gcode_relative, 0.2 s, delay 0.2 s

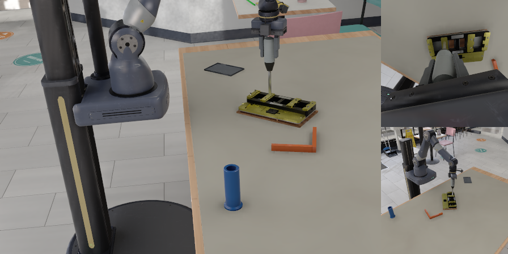R 536 59 195, 0 0 -100, 87 -50 0, 38. Base. Camera 230 -1601 763, 1 90 -44, 100 -5 -8

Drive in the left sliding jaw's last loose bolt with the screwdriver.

G91 G1 X0.4 Y0.5 Z3.3 A0.0 B0.0 C0.0 S0.0
